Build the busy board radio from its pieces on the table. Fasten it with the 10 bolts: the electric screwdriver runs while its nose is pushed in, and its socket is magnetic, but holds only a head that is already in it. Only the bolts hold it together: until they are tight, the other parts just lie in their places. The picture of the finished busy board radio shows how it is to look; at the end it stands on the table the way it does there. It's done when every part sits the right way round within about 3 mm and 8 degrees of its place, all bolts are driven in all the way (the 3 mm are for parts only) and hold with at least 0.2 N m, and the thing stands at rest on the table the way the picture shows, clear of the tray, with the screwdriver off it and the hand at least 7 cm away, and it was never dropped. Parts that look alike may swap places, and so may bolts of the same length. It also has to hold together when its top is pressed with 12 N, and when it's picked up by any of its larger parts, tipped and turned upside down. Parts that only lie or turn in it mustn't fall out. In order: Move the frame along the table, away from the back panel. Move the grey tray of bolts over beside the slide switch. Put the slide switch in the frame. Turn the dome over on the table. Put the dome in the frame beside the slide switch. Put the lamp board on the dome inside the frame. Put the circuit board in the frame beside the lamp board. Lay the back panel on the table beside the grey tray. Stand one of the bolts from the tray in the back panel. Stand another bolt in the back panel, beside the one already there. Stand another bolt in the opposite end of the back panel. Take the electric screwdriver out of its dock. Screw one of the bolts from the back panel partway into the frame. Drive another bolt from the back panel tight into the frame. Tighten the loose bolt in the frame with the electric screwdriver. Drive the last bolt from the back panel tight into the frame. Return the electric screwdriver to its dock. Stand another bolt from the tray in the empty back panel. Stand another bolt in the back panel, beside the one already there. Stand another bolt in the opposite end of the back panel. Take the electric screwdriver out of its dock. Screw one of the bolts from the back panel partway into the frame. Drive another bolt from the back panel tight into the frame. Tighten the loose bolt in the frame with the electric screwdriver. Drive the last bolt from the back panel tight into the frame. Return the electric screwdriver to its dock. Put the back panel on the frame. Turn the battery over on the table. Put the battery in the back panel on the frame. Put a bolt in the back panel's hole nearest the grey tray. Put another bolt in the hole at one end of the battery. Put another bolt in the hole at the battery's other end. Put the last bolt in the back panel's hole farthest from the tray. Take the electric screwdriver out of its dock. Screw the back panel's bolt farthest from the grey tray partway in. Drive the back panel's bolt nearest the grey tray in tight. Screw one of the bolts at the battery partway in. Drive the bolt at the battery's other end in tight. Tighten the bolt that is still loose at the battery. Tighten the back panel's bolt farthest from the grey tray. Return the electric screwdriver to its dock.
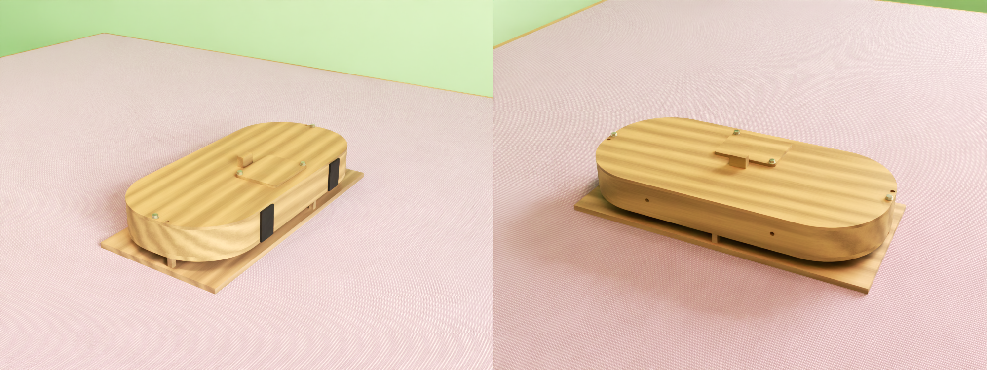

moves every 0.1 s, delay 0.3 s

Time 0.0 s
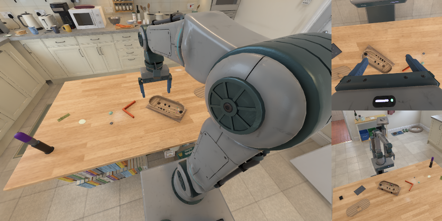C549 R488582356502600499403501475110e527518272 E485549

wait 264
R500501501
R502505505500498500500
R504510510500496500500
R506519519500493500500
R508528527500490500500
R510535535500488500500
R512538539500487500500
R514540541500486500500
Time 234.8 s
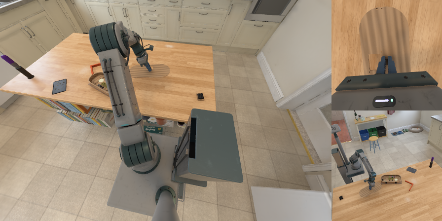C559 R465635425536593504502503400007e455547343 E420558

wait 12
B505500500
B513500500
B524500501
R497500500 B535500502
B545500502
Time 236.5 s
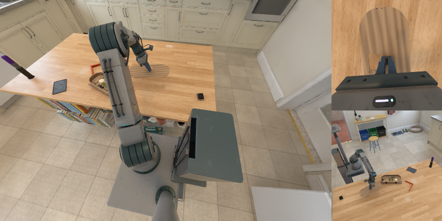C559 R464635425536593504502503400007e455547342 E420558

B553500502
R499500500 B560500502
B565500502
B569500502
R499500500 B571500503
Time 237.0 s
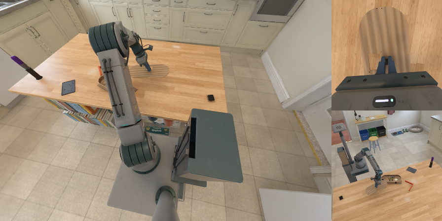C559 R464635425536593504502503400007e454547343 E420558

B572500503
B571500503
B569500502
B564500502
B558500502
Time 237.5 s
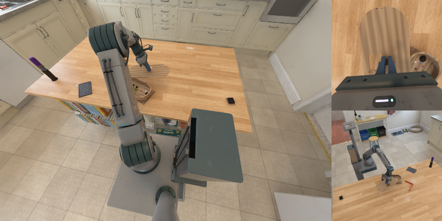C559 R464635425536593504502503400007e458547342 E420558

R501499499 B550500502
B542500501
B532500501
R502499500 B522500501
B511500500
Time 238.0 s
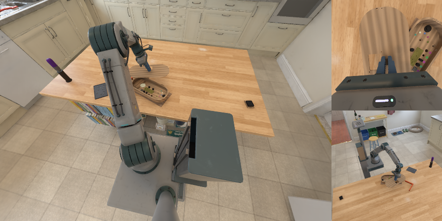C559 R464635425536593504502503400007e455547342 E420558

R503499500 B506500499
R503500500 B510500498
B521500498
R499500500 B533500498
B543500498
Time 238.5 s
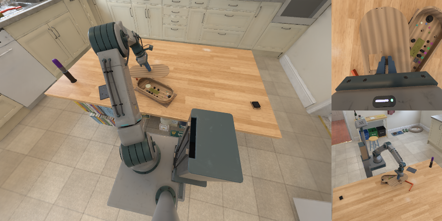C559 R464635425536593504502503400007e454547343 E420558

B551500498
R500500500500501499500 B558500497
R501500500 B564500497
B569500496
R501500500 B572500496
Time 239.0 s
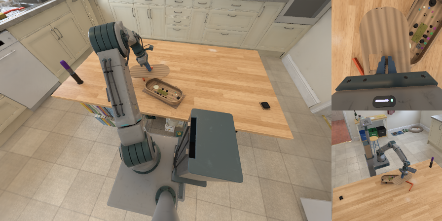C559 R465635425536593504502503400007e458546342 E420558

R501500500 B572500495
B571500495
R501499500 B569500495
B565500496
B559500497
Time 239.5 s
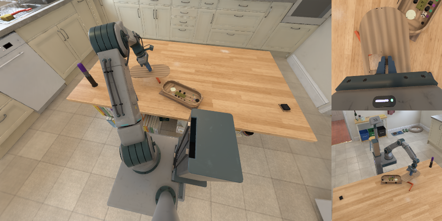C559 R466636425536593503501503400007e455547343 E420558

R500500500 B552500497
R499500500 B544500497
B534500498
R499499500 B523500499
B513500500
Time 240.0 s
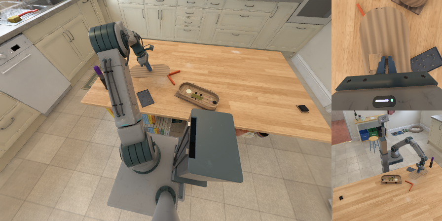C559 R466636425537593503501503400007e455547343 E420558

R498499499500499501500
R499500499
hold
hold
hold
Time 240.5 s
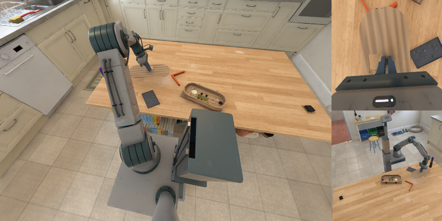C559 R465635425536593504502503400007e455547343 E420558

hold
hold
hold
hold
hold
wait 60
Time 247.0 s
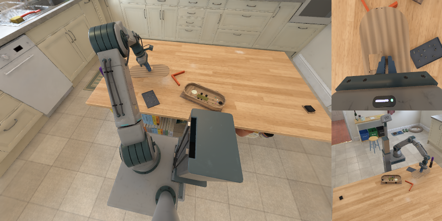C559 R465635425536593504502503400007e455547343 E420558

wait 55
R500502500
R501506500
R501514501
R502523502501500500500
R502531502
R502534501501500500500
R501533501
R501528501501500500500
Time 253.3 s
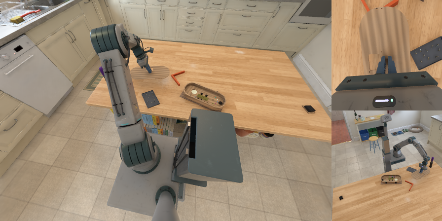C559 R465641425536593504502504400007e455549344 E420558

R501522501
R501515500
R500510499
R500508500
R499506500
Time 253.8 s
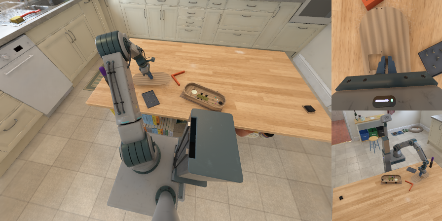C559 R466656426536593505502505400007e453555349 E420558

R500503500
R500500499500501500517
hold
R500500500
hold
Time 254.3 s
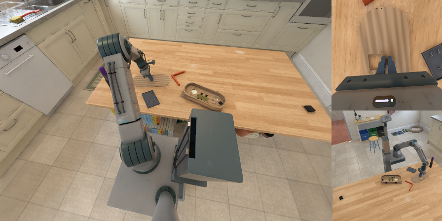C559 R466661426536593505502505400007e453557351 E420558

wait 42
R500499500
R500494500
R500487498500499499500
R501477489500499494500
R502471477500499487500
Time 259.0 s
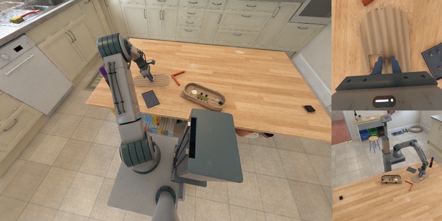C559 R466660426536593505501505400024e453557350 E420558

R502469463500498479500
R503473453500498473490
R504486447500498470500
R506499446500498468500
R506511451500498470500
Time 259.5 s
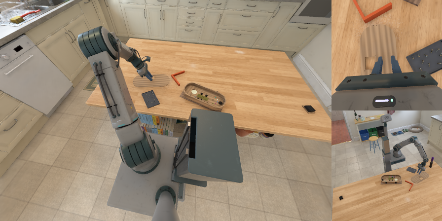C559 R467648412559581507505504400014e441548338 E420558

R504518457501498474500
R503524470501499482500
R501525482500499489500
R500522493
R499516497500500498500
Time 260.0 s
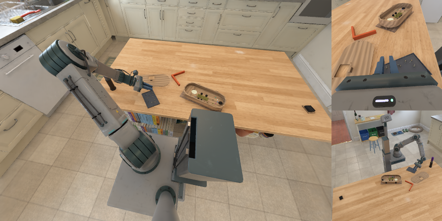C559 R469655390587548510510502401014e420554329 E420558

R500508500
R500503500
hold
hold
hold
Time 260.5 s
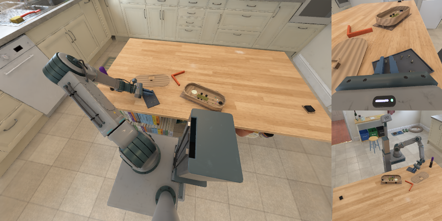C559 R470663387590542510511502401014e411565330 E420558

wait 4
R500502501
R500504501500502500500
R500505501500503500500
R501504501500503500500
R501502501
hold
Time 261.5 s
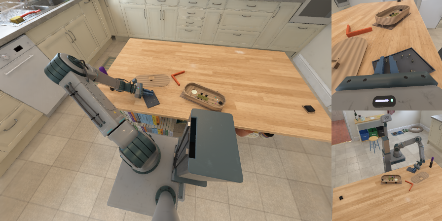C559 R470665388590542509509502400014e412565331 E420558

hold
R500501500500500501486
hold
hold
hold
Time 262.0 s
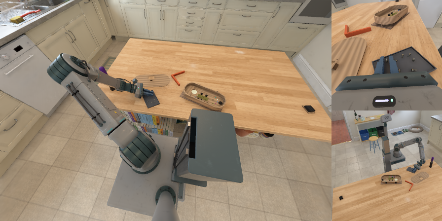C559 R470665388590542507507502400013e412567333 E420558

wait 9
R500500500
R500494500
R500486501
R504475505499501505500
R509467510499502511500
R517463519499503519500
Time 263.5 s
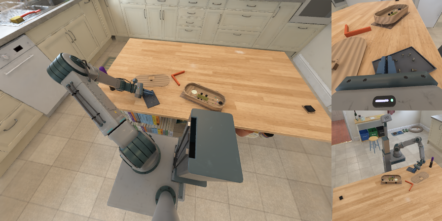C559 R470664388590543507507502400006e413564332 E420558

R522465525499504525500
R526473530499505530500
R527483532500505532500
R529492533501504533500
R530498533501504534500
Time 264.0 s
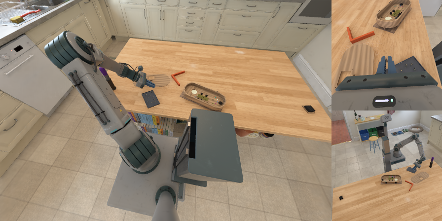C559 R476646397574567502502501400006e438543332 E420558

R530503533502505534500
R528507532502505534500
R526515531503504533500
R526522530503504532500
R521527526503504527500
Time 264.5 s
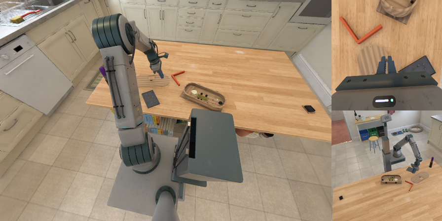C559 R490639413530595498493501400006e466540339 E420558

R515526520503503521500
R506521511502501512500
R501516505
R498509501500500501500
hold
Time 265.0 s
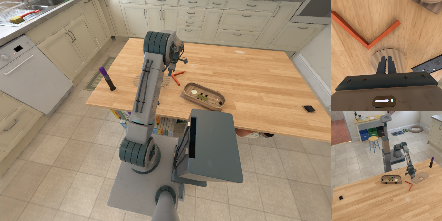C559 R504647427482598502487500401006e495556349 E420558

hold
R500501500
hold
hold
hold
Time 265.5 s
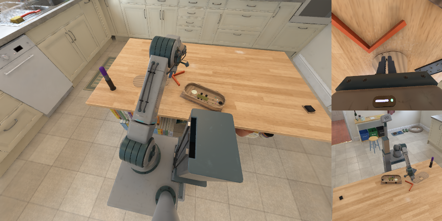C559 R504650428477597503486500401006e498559350 E420558

hold
R500501499
R502506499499501500500
R503510500
R503512500499500500500
R501511500
R500508500
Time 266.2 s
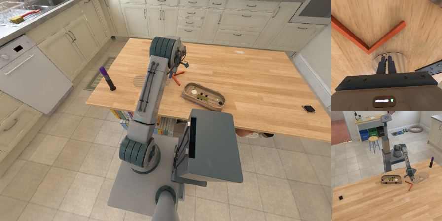C559 R505652428477597502486499401006e499560351 E420558

R499504500
R499503500
R499505500
R500506500
R500505500
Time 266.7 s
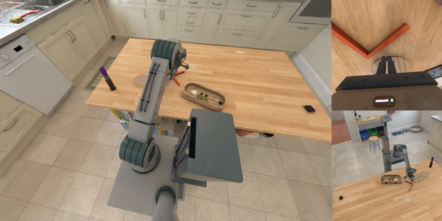C559 R505657428477597502486499401006e499563352 E420558

R500503500
hold
hold
hold
hold
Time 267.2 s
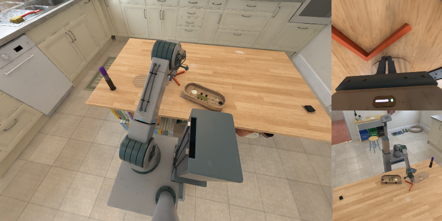C559 R505659428477597502486499401006e499564353 E420558

hold
hold
hold
R500500500
hold
R500501500
hold
R500500500
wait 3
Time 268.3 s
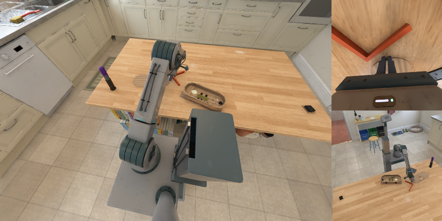C559 R505659428477597502486499401006e499564353 E420558

hold
R500500500500500500515
R500500500500500500509
hold
hold
hold
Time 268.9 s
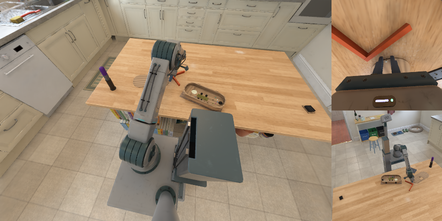C559 R505659428477597502486499401015e499564353 E420558

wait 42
R500495500
R500488500
R496479495499500494500
R489472488498500487500
R479470480497499478500
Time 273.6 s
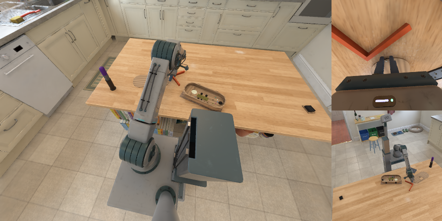C559 R505658428477597502486499401015e499564353 E420558

R472473474497498471496
R468479471496498467500
R467484470497498465500
R469491470497498465500
R469496470497498465500
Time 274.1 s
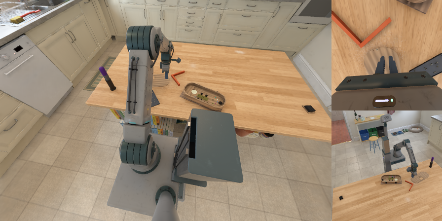C559 R495646420510599498487500401011e481549347 E420558

R469503470497499465500
R467509471497498465500
R469513473497498467500
R472515475497498469500
R480518480498499476500
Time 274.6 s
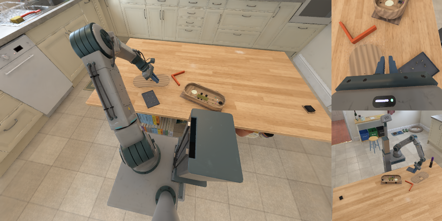C559 R476648403569572495491502400011e436549337 E420558

R487523487499499484500
R495522493500500492500
R498518497
R499510499500500500500
hold
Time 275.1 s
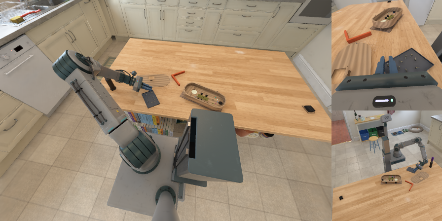C559 R468660394590542496494502400011e414568336 E420558

hold
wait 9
R500501500
R501503501500501500500
R501505501500502500500
R501506501500502500500
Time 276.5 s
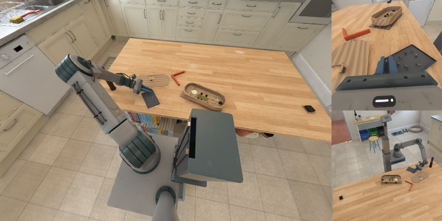C559 R468663394590542496494502400011e414570337 E420558

R501505500500502500500
hold
hold
R500500500500500500489
hold
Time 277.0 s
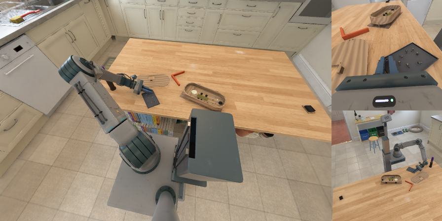C559 R468665394590542493491502400011e414572339 E420558

hold
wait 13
R500496500
R500490500500500501500
R503479503500497504500
R508469508500494508500
